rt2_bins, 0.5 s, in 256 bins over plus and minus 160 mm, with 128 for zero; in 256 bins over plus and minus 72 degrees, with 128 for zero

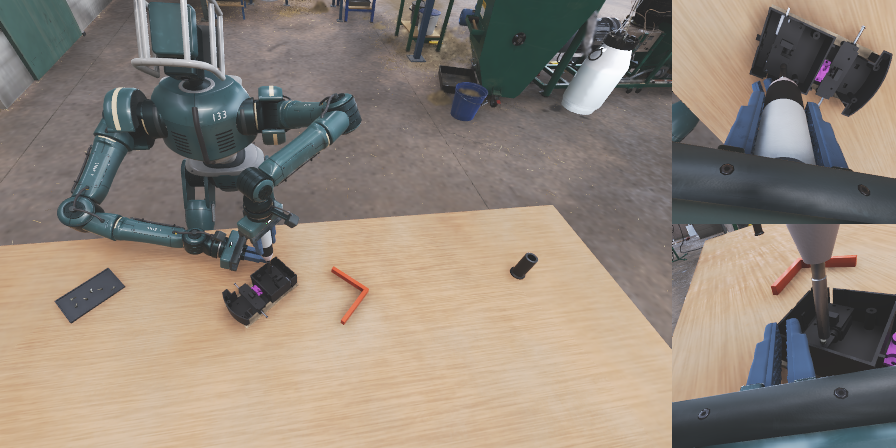R 441 164 67, 24 95 -20, 97 -25 0, 7. L 481 172 184, 0 0 -100, 73 -68 0, 37. Base. Camera 1007 234 863, -64 15 -75, 15 99 6

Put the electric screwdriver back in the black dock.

0 128 128 128 128 128 128 235 129 127 127 128 128 26 252 128 128 128
